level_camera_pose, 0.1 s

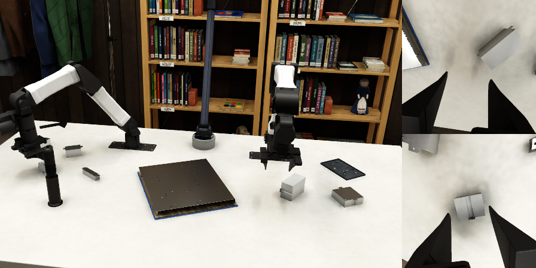R -573 737 1458, 5 100 6, 75 1 -66, 70. L 265 664 1267, -2 100 -1, 99 1 -10, 75. Camera 791, 1 40 92, 100 -2 0
R357684614505600506575501434070 L566666567498600499599501490075

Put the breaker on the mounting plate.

R357687614504600506574501433070
